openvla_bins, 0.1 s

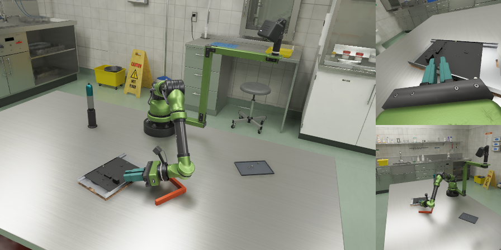R -223 191 1075, -98 13 15, 8 -44 89, 13. Camera 703, 7 -89 -44

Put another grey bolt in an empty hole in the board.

128 128 128 128 128 128 59
